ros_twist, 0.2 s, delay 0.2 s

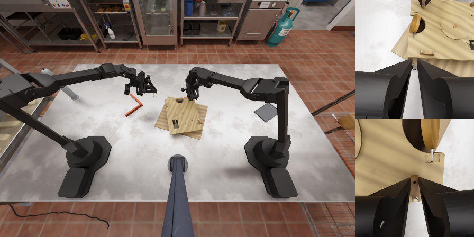R 400 -80 813, 0 1 -100, 99 16 1, 9. L 387 132 898, 9 -64 -77, -99 -15 2, 6. Head 0 60. Camera -93 0 1412, 50 0 -87, 0 -100 0

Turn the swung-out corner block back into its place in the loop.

right_twist: {linear: {x: -0.006, y: -0.001, z: 0.000}, angular: {x: -0.01, y: 0.00, z: 0.31}}
right_gripper: {position: 0.000}
left_twist: {linear: {x: 0.000, y: 0.000, z: 0.000}, angular: {x: 0.00, y: 0.00, z: 0.00}}
left_gripper: {position: 0.000}
head: {pan: 0.00, tilt: 0.00}
